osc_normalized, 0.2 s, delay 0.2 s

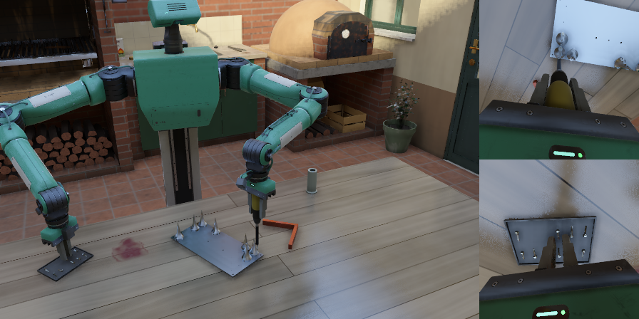R 531 -452 785, 0 0 -100, -79 61 1, 12. L 662 168 924, 1 -1 -100, -85 -53 0, 34. Base. Camera 1768 -149 1637, -88 21 -42, 24 97 -2

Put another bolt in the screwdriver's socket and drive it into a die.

[0.005, 0.002, -0.013, 0.005, 0.003, -0.089, 0.78, 0.009, -0.007, -0.003, 0.000, 0.000, 0.000, 0.99, 0.000, 0.000, 0.000]
